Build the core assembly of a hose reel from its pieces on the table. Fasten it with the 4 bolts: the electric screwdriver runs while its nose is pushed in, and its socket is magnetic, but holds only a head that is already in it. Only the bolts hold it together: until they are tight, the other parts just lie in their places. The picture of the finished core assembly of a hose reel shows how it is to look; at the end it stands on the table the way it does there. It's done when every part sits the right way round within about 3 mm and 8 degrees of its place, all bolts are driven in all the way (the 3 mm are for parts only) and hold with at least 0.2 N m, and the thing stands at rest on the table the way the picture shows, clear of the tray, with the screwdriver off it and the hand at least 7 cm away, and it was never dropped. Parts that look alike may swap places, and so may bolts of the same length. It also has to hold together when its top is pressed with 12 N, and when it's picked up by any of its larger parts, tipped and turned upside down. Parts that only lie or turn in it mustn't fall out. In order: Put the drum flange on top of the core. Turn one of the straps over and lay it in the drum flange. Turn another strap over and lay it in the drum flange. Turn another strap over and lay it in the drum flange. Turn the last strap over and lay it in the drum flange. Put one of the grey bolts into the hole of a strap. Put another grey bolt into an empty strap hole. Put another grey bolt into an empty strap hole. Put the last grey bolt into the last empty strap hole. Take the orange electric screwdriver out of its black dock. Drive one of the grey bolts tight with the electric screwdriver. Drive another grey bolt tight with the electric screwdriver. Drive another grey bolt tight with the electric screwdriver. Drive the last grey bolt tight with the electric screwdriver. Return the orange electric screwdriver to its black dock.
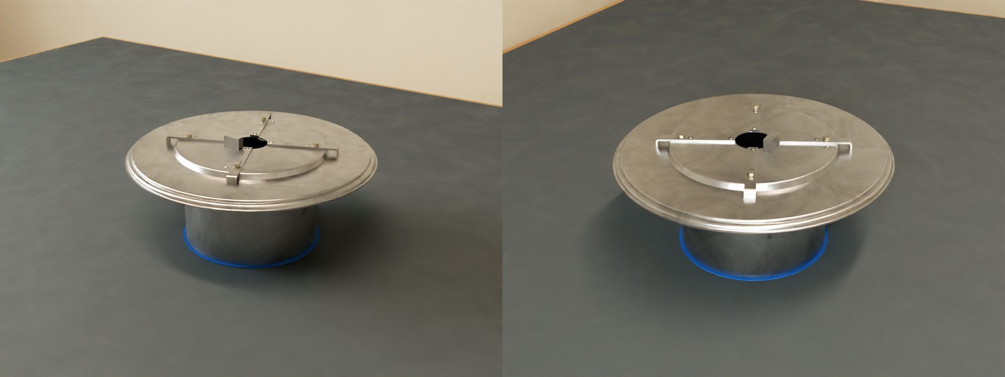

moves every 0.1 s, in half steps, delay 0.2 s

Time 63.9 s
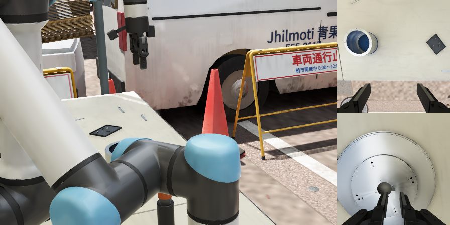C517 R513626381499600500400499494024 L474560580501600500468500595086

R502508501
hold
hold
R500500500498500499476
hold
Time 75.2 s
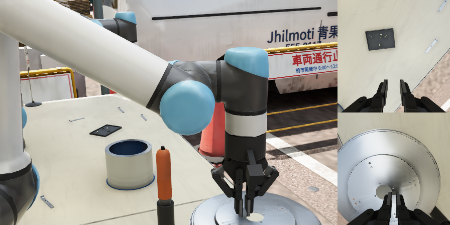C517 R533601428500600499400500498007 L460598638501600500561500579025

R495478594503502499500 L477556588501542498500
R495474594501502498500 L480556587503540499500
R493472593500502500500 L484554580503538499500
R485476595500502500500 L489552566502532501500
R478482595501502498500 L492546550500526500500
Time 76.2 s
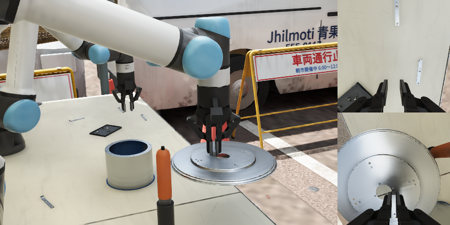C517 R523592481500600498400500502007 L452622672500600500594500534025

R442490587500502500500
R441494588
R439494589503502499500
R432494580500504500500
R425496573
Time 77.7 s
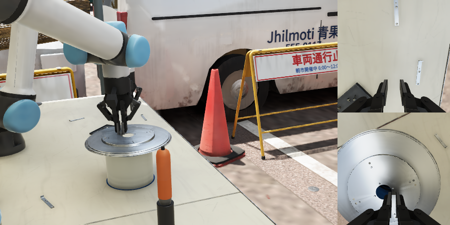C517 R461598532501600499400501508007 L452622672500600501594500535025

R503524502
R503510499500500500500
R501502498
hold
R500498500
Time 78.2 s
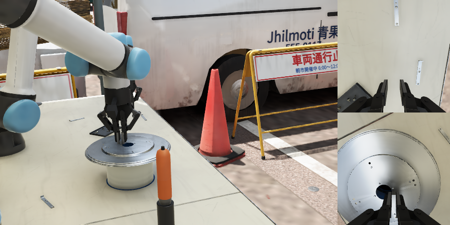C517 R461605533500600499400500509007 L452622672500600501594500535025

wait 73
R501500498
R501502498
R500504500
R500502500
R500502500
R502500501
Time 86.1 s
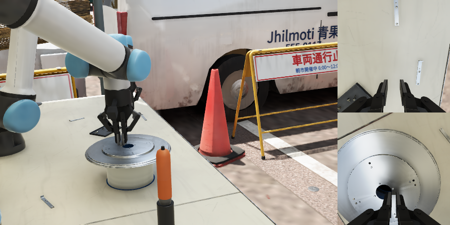C517 R461606533500600499400500509007 L452622672500600501594500535025

R502502501
R502502501
R500502500
hold
hold
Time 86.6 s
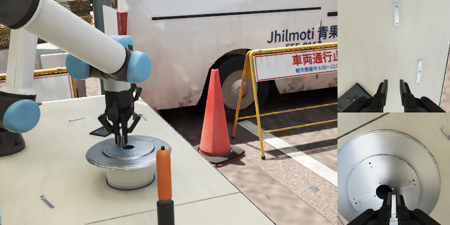C517 R461607533500600499400500509007 L452622672500600501594500535025

hold
hold
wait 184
R501504498500500500517
hold
R500502500
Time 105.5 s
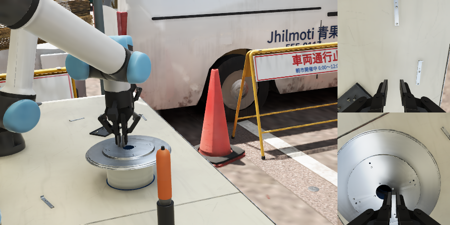C517 R461607533500600499400501509008 L452622672500600501594500535025

hold
R500494500 L502500504
R499484497 L508504510
R502468494 L519508519
R506452487 L533512533500502500500
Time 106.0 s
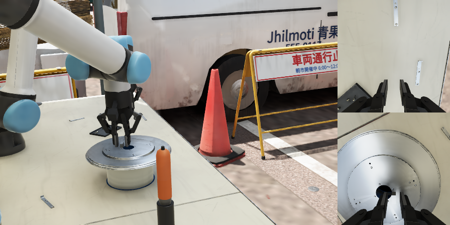C517 R461606533500600499400500509024 L452622673500600501594500535025

R506448483 L543516544500504500500
R506460480 L546520546
R505476484 L544522540499502497500
R503490492 L531524529
L518524521501502498500
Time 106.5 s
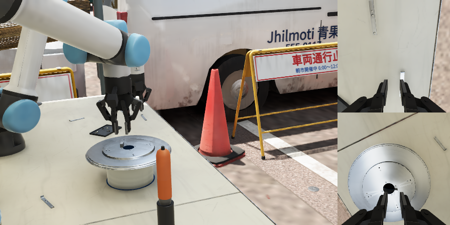C517 R463595529501600499400501509024 L463626683500600500594500533025

L506516509
L501508503
hold
L498502499
hold
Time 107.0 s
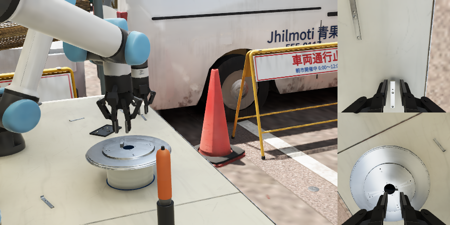C517 R463594528500600499400500509024 L466631687501600500595499532025

L500500500
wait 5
L500502500
L500506500
L500508500
L498506499
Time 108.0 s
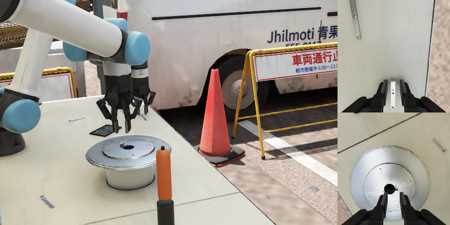C517 R463594528500600499400500509024 L466631686501600500595499532025

L498504499
L500504500
L500506500
hold
L500500500
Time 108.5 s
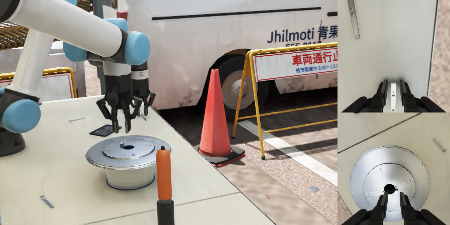C517 R463594528500600499400500509024 L466633686501600500595499532025

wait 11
L500500500500500500482
hold
hold
hold
hold
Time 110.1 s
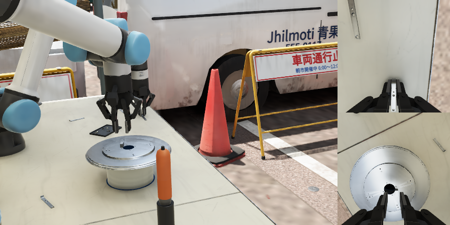C517 R463594528500600499400500509024 L466633686501600500595499532009

L500502500500500500497
L500502500500500500504
hold
hold
hold
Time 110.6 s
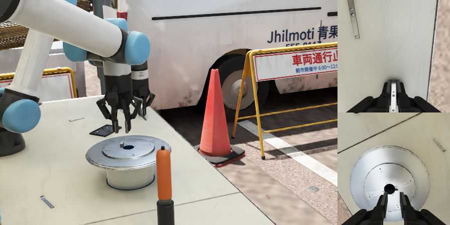C517 R463594528500600499400500509024 L466633686501600500595499532009

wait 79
L500498500
L500490500
L499478494498500503500
L496464483491498506500
L492456469484496511500
L488452445472492522500
L483454423461488532500
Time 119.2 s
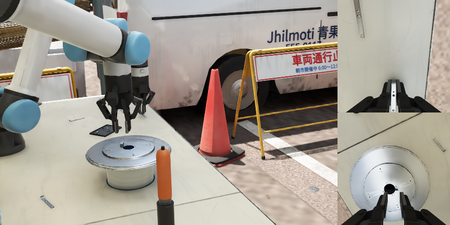C517 R463594528500600499400500509024 L465628685499600498595502532009

L479452411455486538500
R498498503501498498500 L478452408453486544500
R495496511504494493500 L481452407457486546500
R491490525510488485500 L482456406460486548500
R483482546518480476500 L483456404462486552500
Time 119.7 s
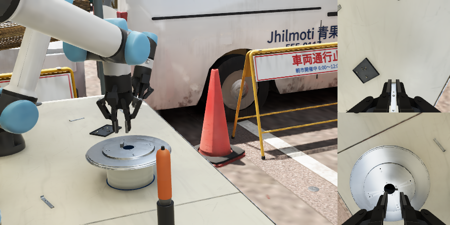C517 R463594528501600499400501508024 L461616664474590464585539536009

R475476562524474466500 L482454406465486556500
R471472572529470459500 L484450407466486557500
R468470577532468454500 L484448407468488558500
R468470577535470453500 L483452411472490558500
R466470576537472453500 L483456415477492559500
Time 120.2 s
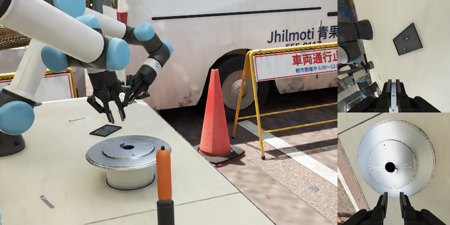C517 R458589542524595519404526491024 L456603638447554435552582526009

R466468576537474453500 L483456415478494560500
R468466577538476451500 L481452410479494563500
R469468578539480454500 L483452408482496565500
R475474572537484460500 L485456412485498561500
R488484563532488468500 L486460418487500558500
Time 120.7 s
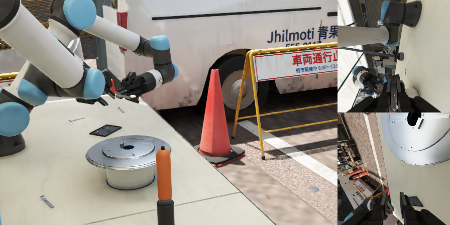C517 R448580563550566556429568484024 L451590613435506424499600508009

R498496548521492478500 L490468434490502548500
R503504533512496489500 L492476452493502533500
R504506519 L494484468496500521500
R505504508
R503502502501500498500 L500500496500500504500
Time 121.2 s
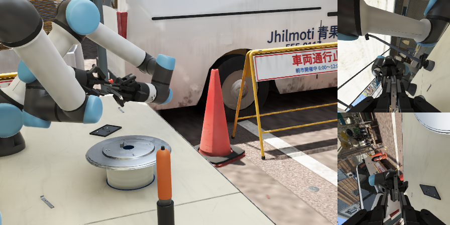C517 R445576578557538573448585496024 L448580593441468426454589499009

hold
L500500500
hold
hold
hold
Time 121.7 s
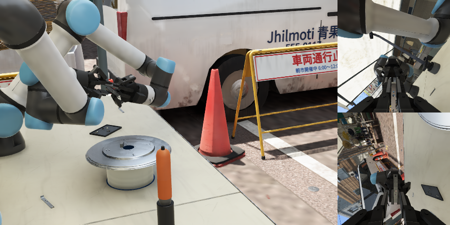C517 R446577579557537574449586497024 L447579592442465426450586498009

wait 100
R502502504
R504506509
R506510513501500498500
R509510515
R509510515
R509508513
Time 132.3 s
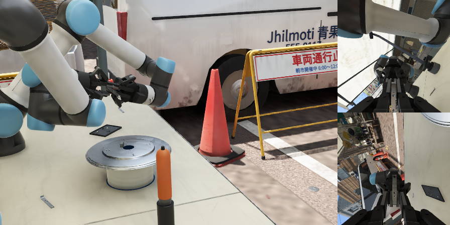C517 R447578581557536574449586497024 L447579592442465426450586498009

R506506509
hold
hold
R501500498498500499483
hold
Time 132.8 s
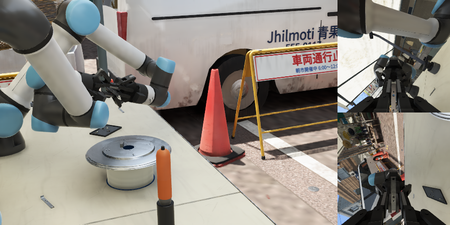C517 R448580584557536574450586497024 L447579592442465426450586498009

R500500500
hold
hold
R500500500500500500497
R500500500500500500505
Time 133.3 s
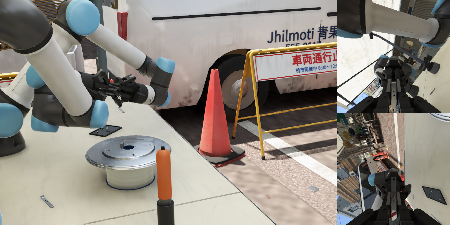C517 R449580584557536573450587496008 L447579592442465426450586498009

hold
hold
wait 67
L500500500500500500515
hold
hold
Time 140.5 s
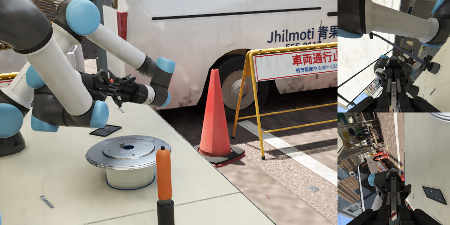C517 R449580584557536573450587496008 L447579592442465426450586498009

hold
hold
R495496492 L506504506
R492492483499500502500 L511510516501500498500
R493482470488500507500 L508518531507498493500
R500474455476502515500 L500522545516498486500
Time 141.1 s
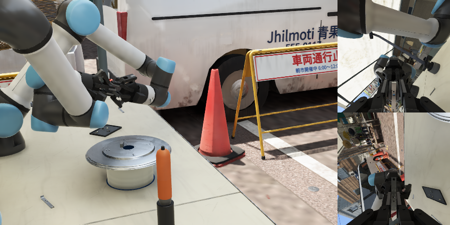C517 R448579583557536573450587496008 L448579592442465426450586498024

R517482440461504527500 L484526551527496479500
R533496426449504536500 L471534557536494473500
R536516421447506542500 L460538562545492470500
R535530423448510545500 L453540567553490469500
R532544428449512546500 L449540572557488470500
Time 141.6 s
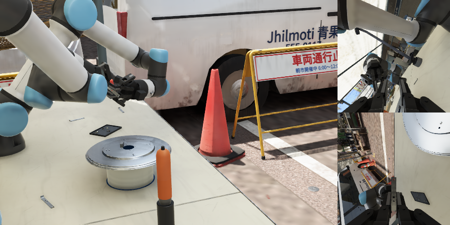C517 R452576569550563559436573476008 L445587605442488420463592514024

R527556435452514545500 L448542574558486473500
R522570443454516546500 L451538569557484477500
R518578450455518548500 L455536566556482479500
R512572463466516538500 L457536567557480482500
R509562475477510525500 L455538571560478484500
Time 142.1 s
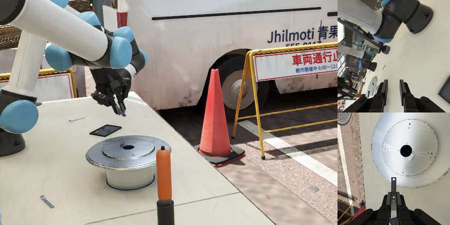C517 R460589550520596518411525463008 L432598624456542421479581555024

R506544487489506514500 L452538571559474485500
R502526497 L449536572558472487500
L448536574560472488500
L447536575559470490500
L448536574556468491500
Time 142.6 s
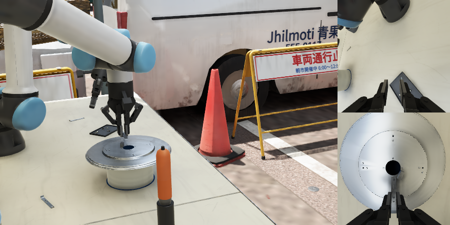C517 R462603544499600499405499469008 L419608644481582446471548583024

L449538572556466491500
L459534561549470493500
R502502501498500499500 L469530544538478496500
L480524528525486497500
L489516514514492500500
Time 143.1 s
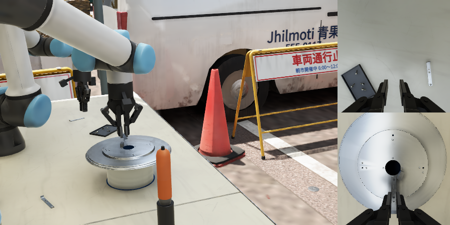C517 R462604544500600499405499469008 L405618663499599488447509584024

L494508506
L499504502
hold
hold
hold
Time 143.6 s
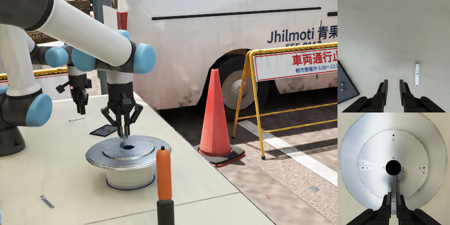C517 R462604544500600498405500469008 L402622668500600501440499580024

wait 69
R497502501
R497506501
R500508500
R502508501
R502508501
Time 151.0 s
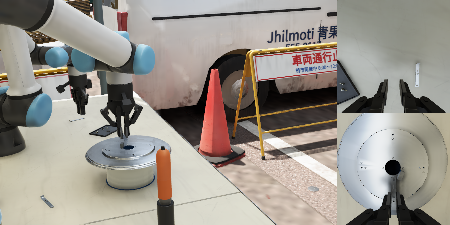C517 R462605544500600498405499469008 L402622667500600501441499580024

R500508500
R501506498
R501504498
R500504500
hold
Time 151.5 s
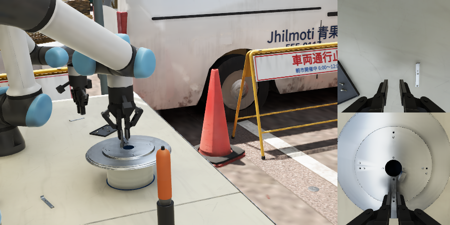C517 R462607544500600498405500469008 L402622667500600501441499580024

R499502502
R502504501
R500500500
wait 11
R500500500500500500514
R502500501500500500510
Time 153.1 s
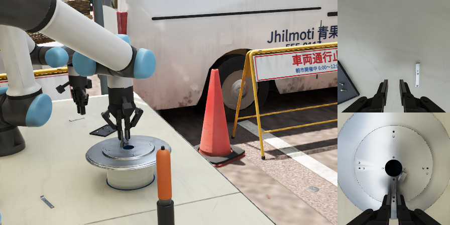C517 R462607545500600498405500469008 L402622667500600501441499580024

hold
hold
hold
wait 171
R498496499 L496500502
R498484499 L490502505
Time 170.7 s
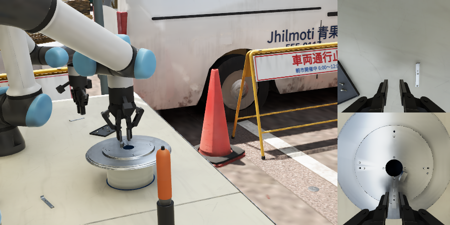C517 R462607545500600498405500469019 L402622667500600501441499580024

R499468497 L480508513500498500500
R500452488 L465516521500496500500
R503448481 L455520526500496500500
R506456480 L453522529501496498500
R505474484 L457524527501496498500
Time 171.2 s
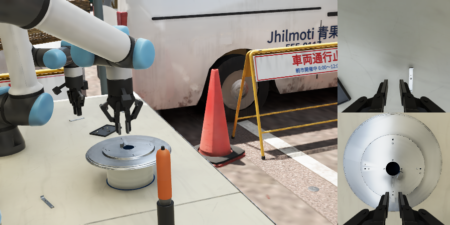C517 R462599543500600498405500469019 L396624671500600500439500579024

R504488493 L467526519502496501500
R501496498500500500500 L479524510
R500500500 L491518504
L497512501
hold
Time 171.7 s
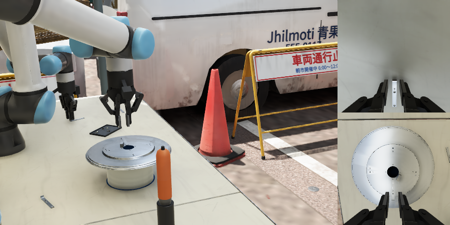C517 R463594540500600499405500469019 L387631676500600501437500578024

hold
hold
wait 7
L499502502
L499504502
L500506500
